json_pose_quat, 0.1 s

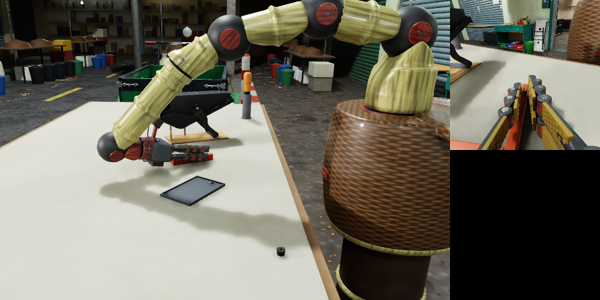R 563 -117 33, -79 -57 -22, -58 81 0, 12. Base. Camera 461 969 400, 2 -95 -31, -100 -3 1
{"arm": {"position": [0.563, -0.117, 0.033], "rotation": [0.594, 0.238, -0.744, 0.192], "gripper": 0.012}, "base": [0.000, 0.000, 0.000]}

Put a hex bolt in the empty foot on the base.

{"arm": {"position": [0.563, -0.117, 0.032], "gripper": 0.000}}
